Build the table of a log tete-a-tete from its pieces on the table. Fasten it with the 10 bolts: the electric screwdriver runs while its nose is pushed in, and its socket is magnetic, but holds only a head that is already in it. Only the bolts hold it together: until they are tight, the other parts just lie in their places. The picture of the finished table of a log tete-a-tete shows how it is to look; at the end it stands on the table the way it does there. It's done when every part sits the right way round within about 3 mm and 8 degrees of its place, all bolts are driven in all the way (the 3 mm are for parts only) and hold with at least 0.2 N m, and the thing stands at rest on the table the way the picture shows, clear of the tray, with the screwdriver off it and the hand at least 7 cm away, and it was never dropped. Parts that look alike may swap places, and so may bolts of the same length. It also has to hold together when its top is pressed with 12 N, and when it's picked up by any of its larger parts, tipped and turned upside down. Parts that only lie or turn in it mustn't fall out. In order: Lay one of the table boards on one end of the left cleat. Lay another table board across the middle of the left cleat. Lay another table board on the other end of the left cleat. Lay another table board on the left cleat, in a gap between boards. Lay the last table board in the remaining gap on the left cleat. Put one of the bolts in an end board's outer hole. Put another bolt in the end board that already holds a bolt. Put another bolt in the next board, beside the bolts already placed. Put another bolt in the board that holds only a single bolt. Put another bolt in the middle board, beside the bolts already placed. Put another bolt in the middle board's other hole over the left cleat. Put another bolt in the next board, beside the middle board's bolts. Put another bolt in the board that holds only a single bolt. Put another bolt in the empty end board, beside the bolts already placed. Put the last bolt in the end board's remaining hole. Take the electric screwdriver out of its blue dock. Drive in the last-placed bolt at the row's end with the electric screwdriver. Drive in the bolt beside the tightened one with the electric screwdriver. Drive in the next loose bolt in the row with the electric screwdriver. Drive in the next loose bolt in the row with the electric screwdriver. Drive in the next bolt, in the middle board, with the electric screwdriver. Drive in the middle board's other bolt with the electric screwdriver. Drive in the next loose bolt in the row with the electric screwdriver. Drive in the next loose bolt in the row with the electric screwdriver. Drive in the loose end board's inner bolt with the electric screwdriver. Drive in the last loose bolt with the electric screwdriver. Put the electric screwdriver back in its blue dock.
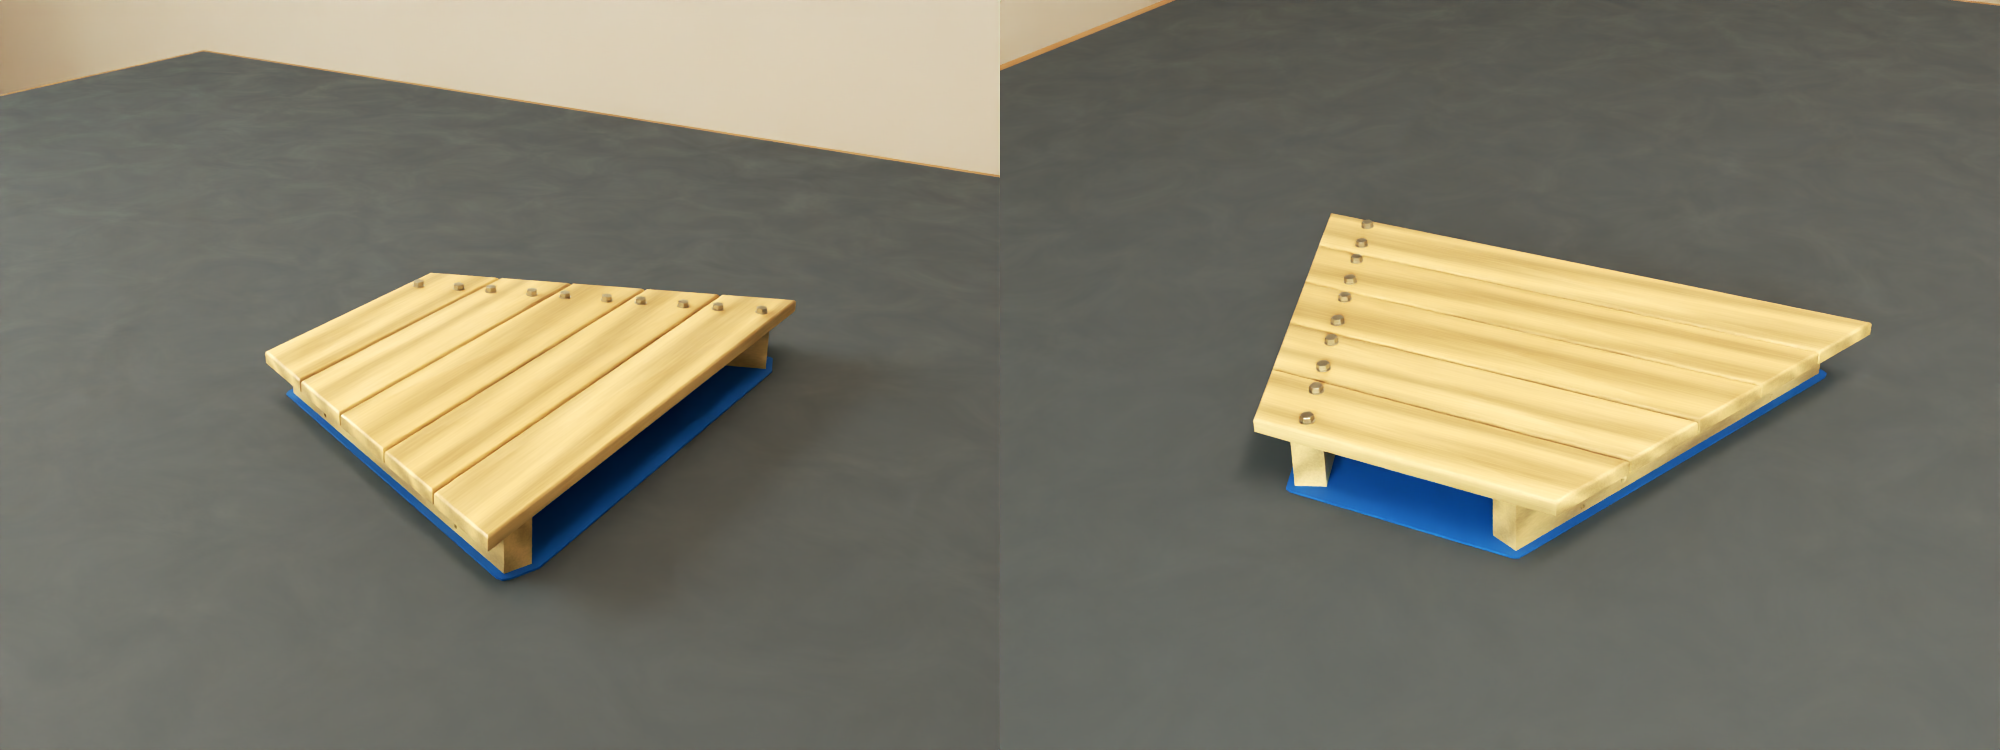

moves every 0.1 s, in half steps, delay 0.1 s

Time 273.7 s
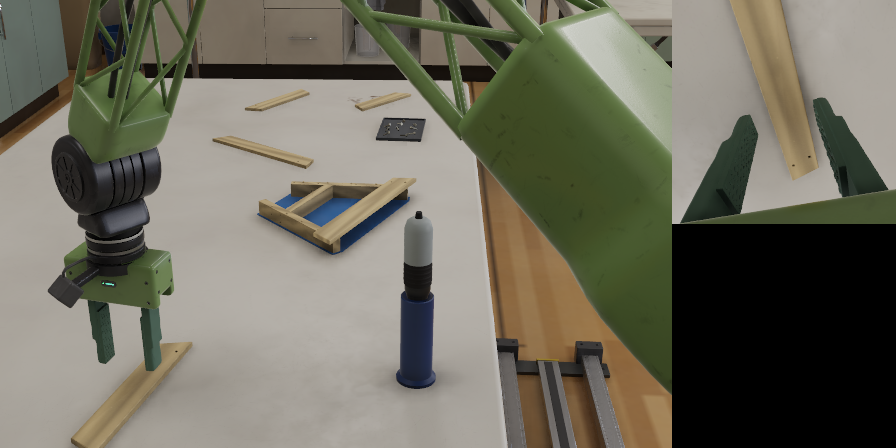C524 R434647485500600501405500530050e482490437

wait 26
R500506498
R500516498
R500528500
R500536500
R500536500
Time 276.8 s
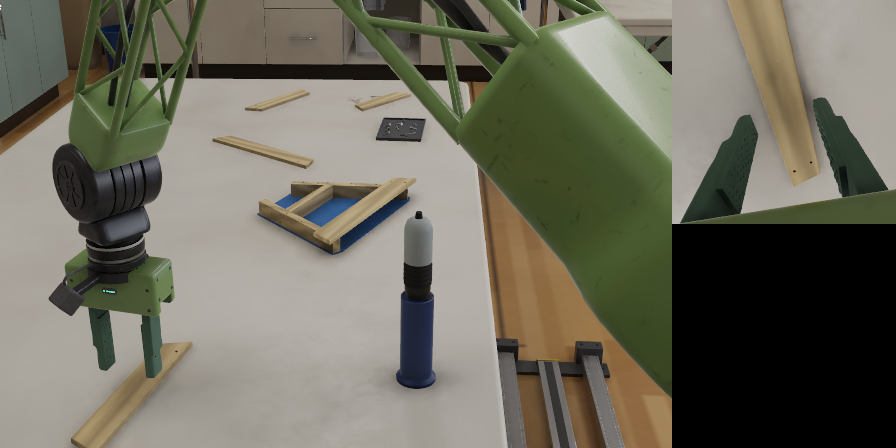C524 R434650485500600501405500530050e481492438

R500530500
R500520500
R500512500
R500506500
hold
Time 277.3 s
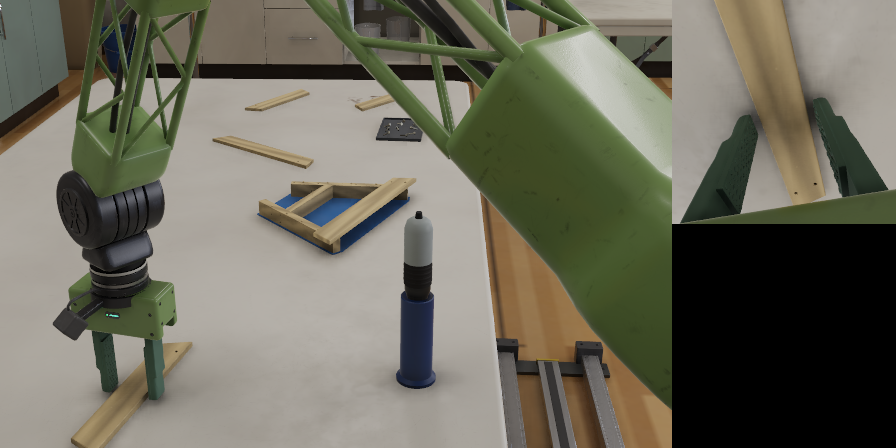C524 R434657485500600501405500530050e479497440

R500500500500500500482
hold
hold
hold
hold
